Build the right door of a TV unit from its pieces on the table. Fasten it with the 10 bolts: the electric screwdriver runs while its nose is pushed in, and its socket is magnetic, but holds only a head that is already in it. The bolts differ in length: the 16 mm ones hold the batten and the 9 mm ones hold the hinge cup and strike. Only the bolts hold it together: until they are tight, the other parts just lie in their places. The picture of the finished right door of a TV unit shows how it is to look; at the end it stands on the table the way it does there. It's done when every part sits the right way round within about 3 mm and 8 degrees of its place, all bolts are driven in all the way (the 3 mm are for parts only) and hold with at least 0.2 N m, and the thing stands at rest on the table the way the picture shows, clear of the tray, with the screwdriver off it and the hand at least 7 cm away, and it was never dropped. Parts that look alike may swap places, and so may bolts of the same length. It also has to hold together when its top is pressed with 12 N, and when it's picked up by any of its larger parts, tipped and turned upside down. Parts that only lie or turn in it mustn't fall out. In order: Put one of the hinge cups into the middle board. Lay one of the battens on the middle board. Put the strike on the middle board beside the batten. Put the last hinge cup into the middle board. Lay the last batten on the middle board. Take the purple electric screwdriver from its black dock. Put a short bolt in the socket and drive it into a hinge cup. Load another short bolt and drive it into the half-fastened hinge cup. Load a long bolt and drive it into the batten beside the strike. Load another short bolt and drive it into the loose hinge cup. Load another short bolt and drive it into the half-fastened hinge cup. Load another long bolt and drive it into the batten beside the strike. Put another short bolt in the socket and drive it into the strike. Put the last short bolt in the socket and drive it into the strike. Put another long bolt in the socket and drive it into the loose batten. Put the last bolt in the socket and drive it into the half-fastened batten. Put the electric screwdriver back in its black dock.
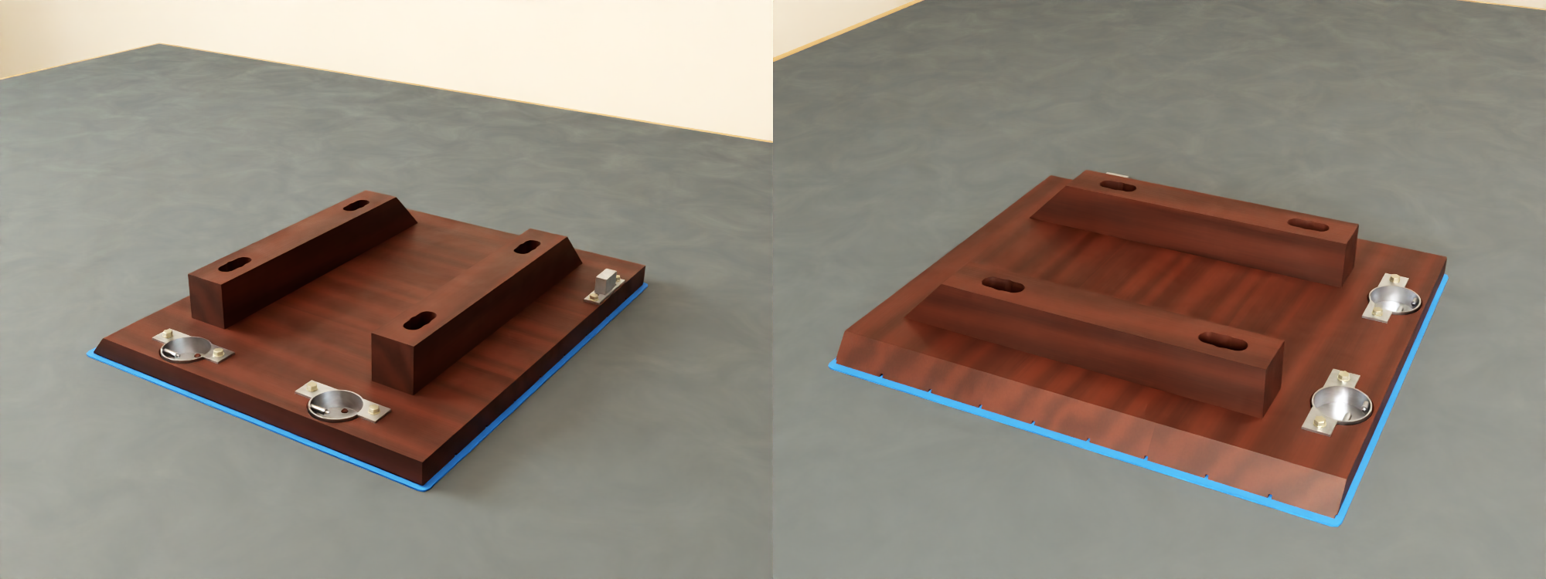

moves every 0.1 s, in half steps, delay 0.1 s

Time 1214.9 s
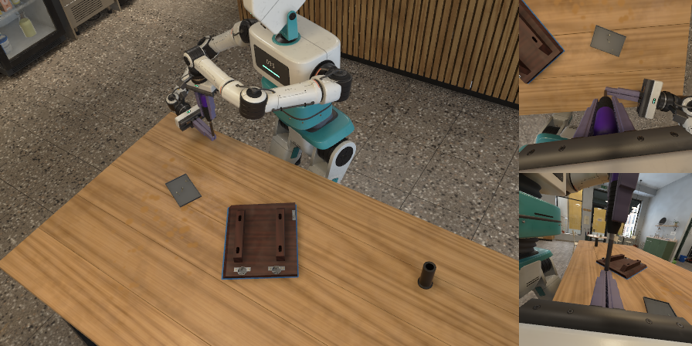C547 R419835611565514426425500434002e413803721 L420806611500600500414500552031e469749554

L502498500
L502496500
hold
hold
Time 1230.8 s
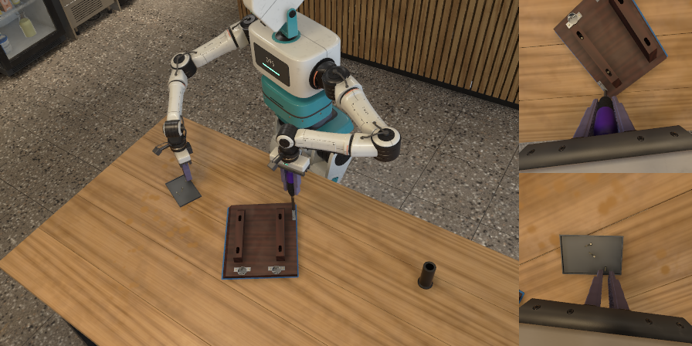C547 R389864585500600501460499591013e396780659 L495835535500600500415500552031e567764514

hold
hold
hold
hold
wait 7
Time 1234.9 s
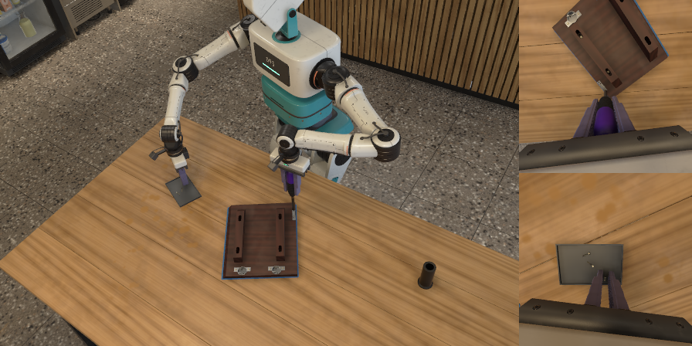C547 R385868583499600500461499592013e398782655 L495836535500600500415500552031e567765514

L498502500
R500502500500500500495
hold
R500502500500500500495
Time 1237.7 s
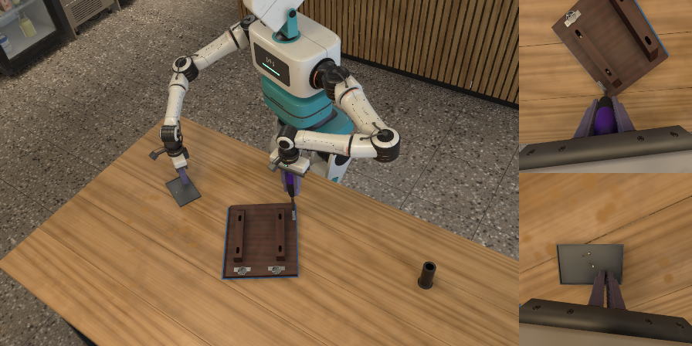C547 R385868583499600500461500592007e398782655 L495837535500600500415500552031e567765513

R482498489 L502508499
R486500488 L502510499
R492502492 L502510499
R497500495500500500505 L500510498
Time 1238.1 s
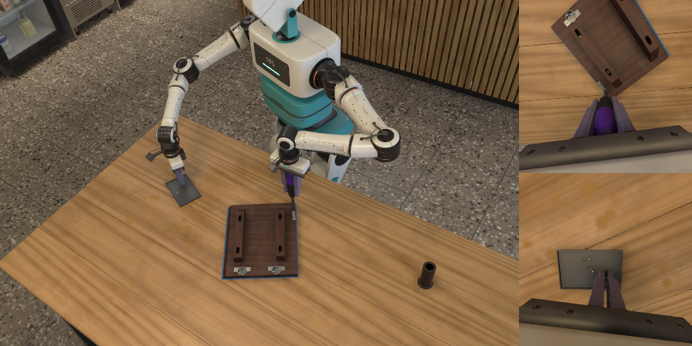C547 R382867581499600500461499592007e399782652 L495838535500600500415499552031e567765514

L500508498
hold
hold
R502500500
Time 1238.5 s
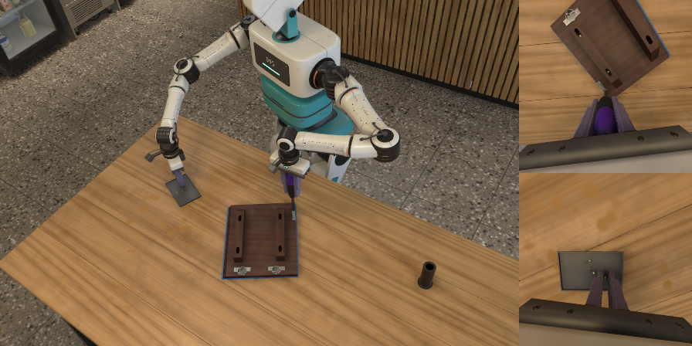C547 R382867581499600500461499592012e399782652 L495838535500600501415500552031e567765514

R507500504
R515500508
R520500509
R523500508 L500508498
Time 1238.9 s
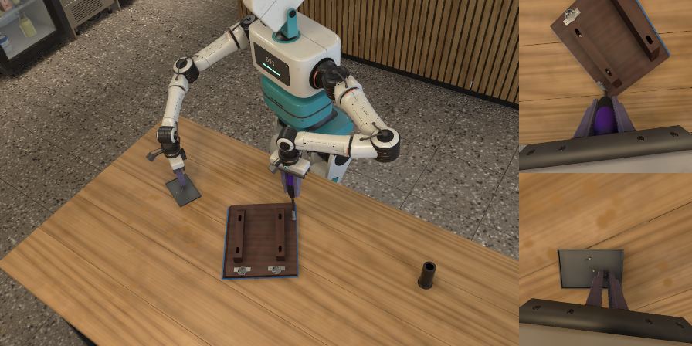C547 R383867582499600500461499592012e398782653 L495838535500600501415500552031e567765514

R513500505500500500500
hold
hold
R500500500500500500496
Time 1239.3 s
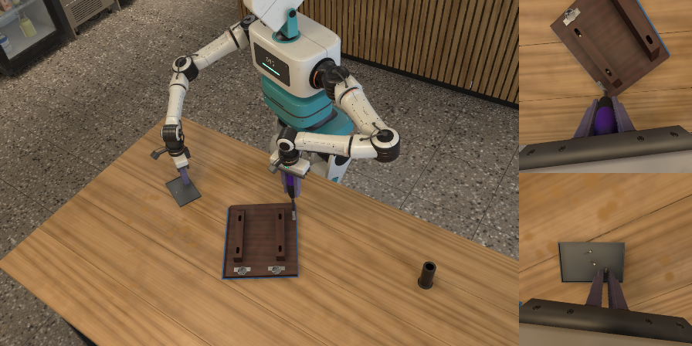C547 R386867583499600500461499592012e398782655 L495839535500600501415500552031e567765514

hold
hold
hold
hold
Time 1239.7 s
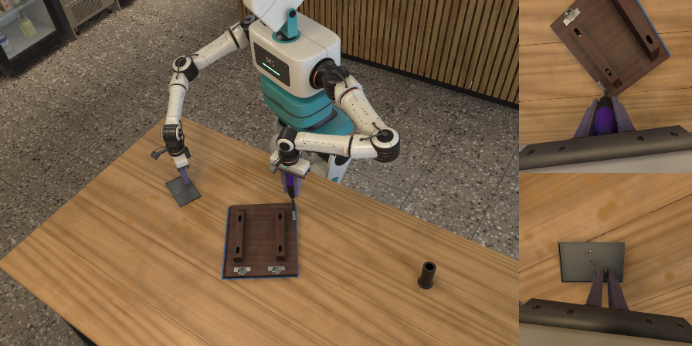C547 R387867583499600500461499592005e398782655 L495839535500600501415500552031e567765514

hold
hold
R499500498
R495502497
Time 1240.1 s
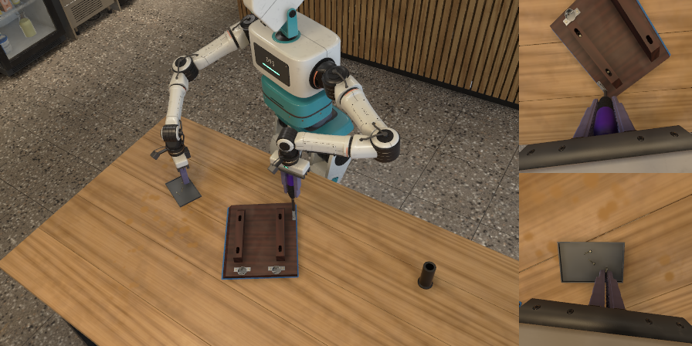C547 R386867583499600500461499592005e398782655 L495839535500600501415500552031e567765514

R493502496 L500508498
R495502497
L500508498
R498504500
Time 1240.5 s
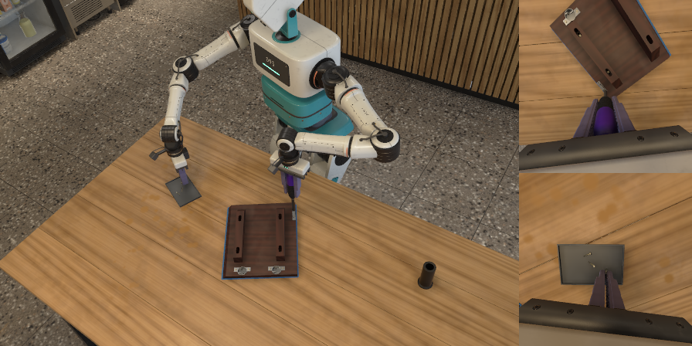C547 R385867583499600500461499592005e398782655 L495839535500600501415500552031e567765514

L502508500
hold
hold
L500508498
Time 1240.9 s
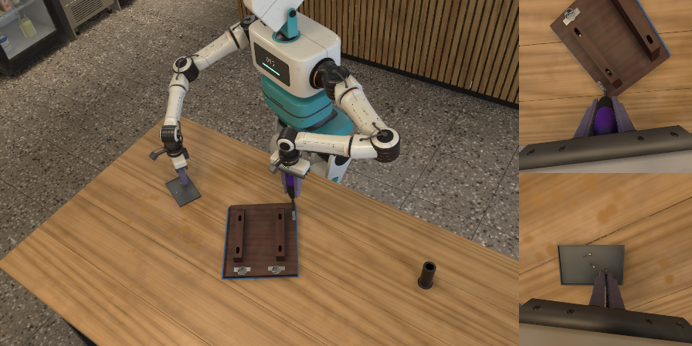C547 R385868582499600500461500592005e398782654 L495839535500600500414500552031e567765514

L500510500
hold
hold
hold
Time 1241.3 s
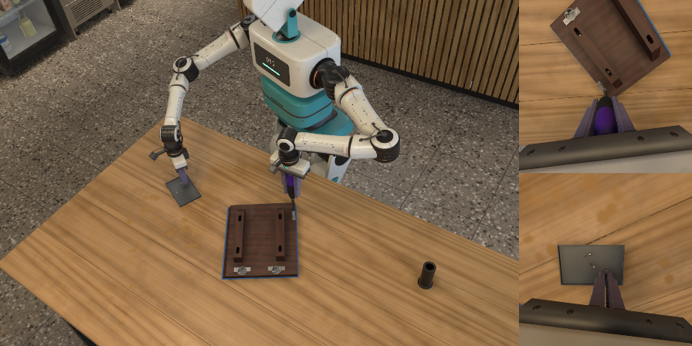C547 R385868582499600500461500592005e398782654 L495839535500600500415500552031e567765513

hold
hold
hold
L500510500
hold
R500502500500500500497
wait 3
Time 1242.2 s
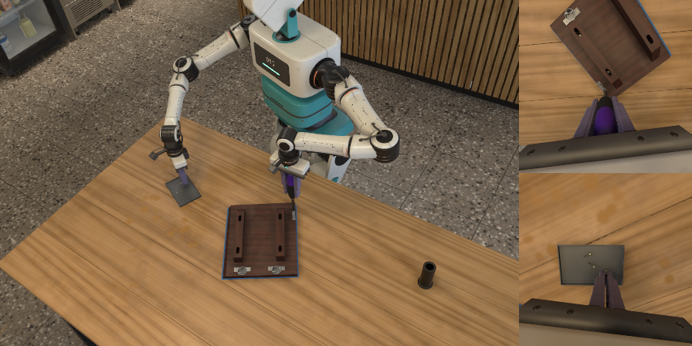C547 R385868583499600500461500592005e398782655 L495839535500600500415500552031e566766513

L500512500
hold
hold
hold
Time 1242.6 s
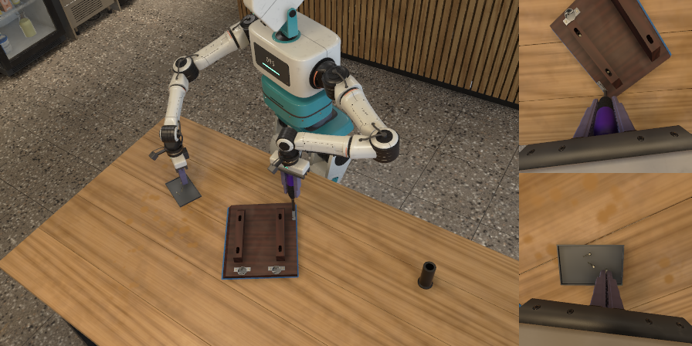C547 R385868583499600500461500592002e398782655 L495839535500600500415500552031e566766513

hold
hold
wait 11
R499502498
hold
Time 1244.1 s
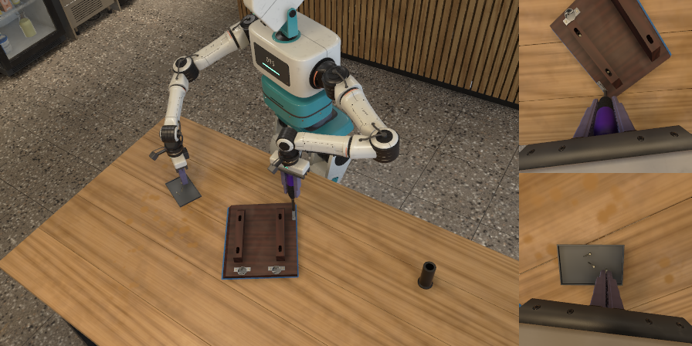C547 R385868583499600500461500592002e398782655 L495839535500600500415500552031e566766513

hold
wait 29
R500496500 L500508500
R500476500 L500494500
R503456503496496499500 L500474500
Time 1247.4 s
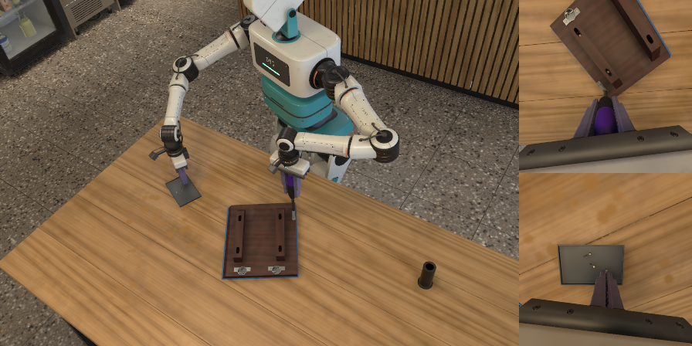C547 R385867583499600500461500592002e398782655 L495839535500600500415500552031e566766513

R519452515482482500500 L500454498
R532456528467470500500 L497438503
R539464536456464502500 L477440525
R541474537454460503500 L454450544
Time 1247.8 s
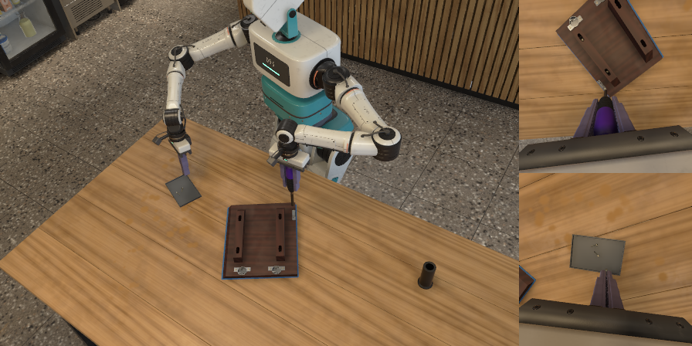C547 R390856587499598482447515583002e393778669 L494829536499600500414499552031e567764513

R540478539453460507500 L439460557
R538478540452462511500 L434468562e391492482
R541474537451462517500 L432476568
R541470533450464519500 L432480570
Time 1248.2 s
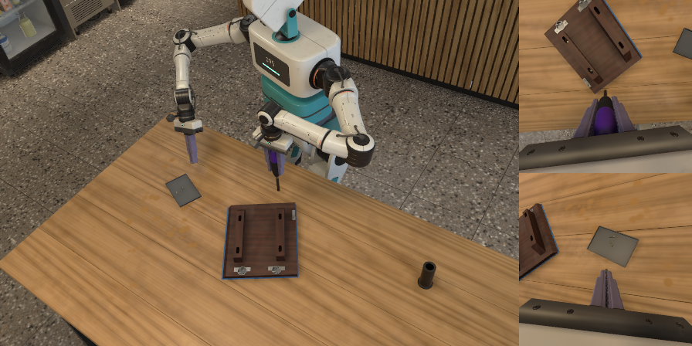C547 R398851596502586448424535555002e394779700 L481820548500600500415500552031e547763509

R539472536452468521500 L430480567
R532474537456472522500 L436480561
R523482526469482517500 L459486542
R513490513484492508500 L478492522e469490507
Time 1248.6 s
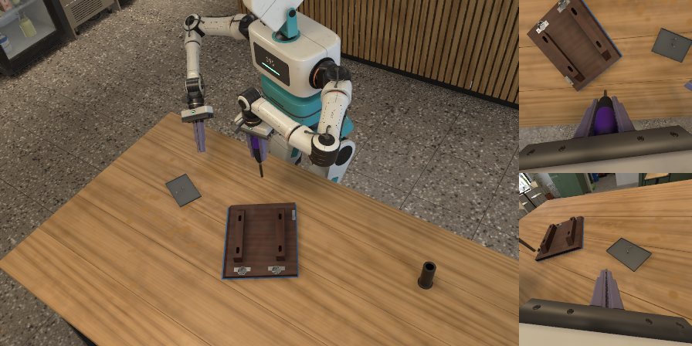C547 R406845604505564423409535523002e403776724 L467816562501600500415501552031e522762510

R511494507488494505500 L487494513
R506496508490494506500 L487494513
R508496508490496506500 L487492513
R509494506490496506500 L487492513
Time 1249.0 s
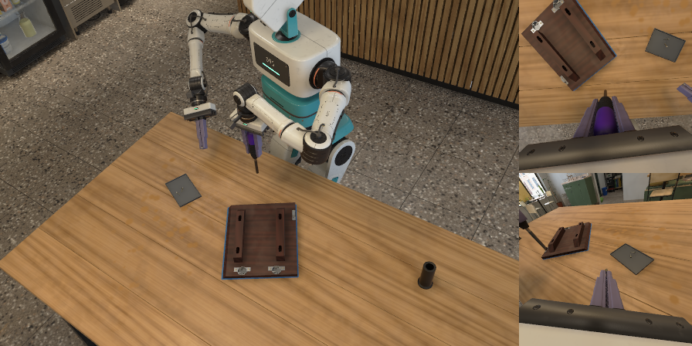C547 R408843606505557418407532516002e406775729 L463815566500600500415500552031e516760512

R508494508488494505500 L487494513
R509494504488494505500e492476498 L486494515
R507494506490496506500e484466488 L487494513
R513490515483494512500 L478490523
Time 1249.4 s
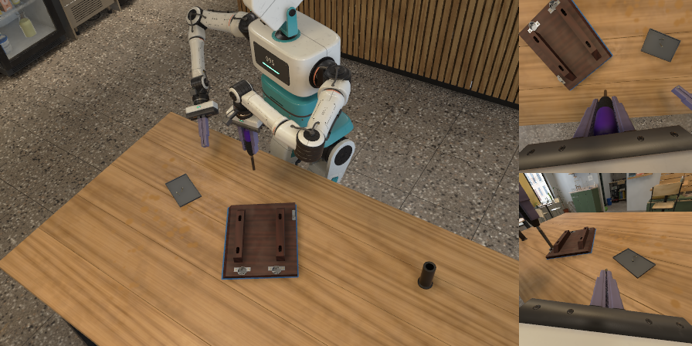C547 R410842607506549413404528510002e406769729 L460814569500600500415500552031e510758514

R526480529468488523500e512488519 L458484545
R539470536456484530500e527514533 L441476564
R543466533451486533500 L436472571
R539474516460490527500 L434474568
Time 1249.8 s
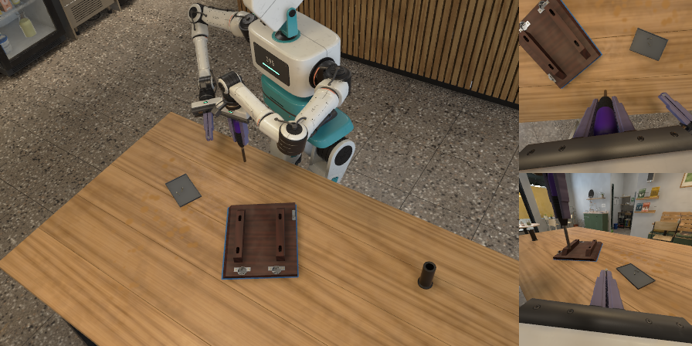C547 R416837614506527404401511497002e409769733 L450810579501600500415500552031e499757520

R523492483478494515500 L433480566
R508504467 L430480567
R503504480 L430478569
L434478568
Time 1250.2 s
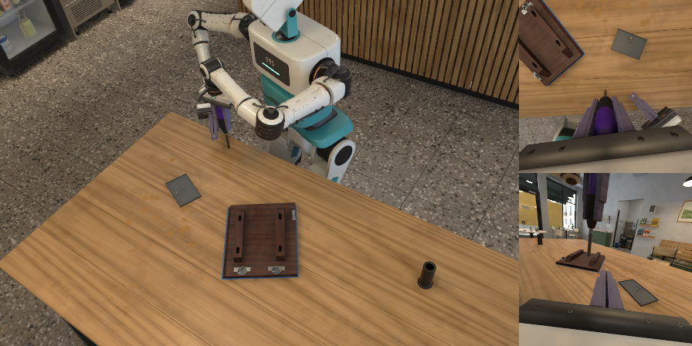C547 R420835611508513401400500492002e407774730 L435806594501600500414501552031e482753534

L439484565
L446492555
L458500539
L472504524
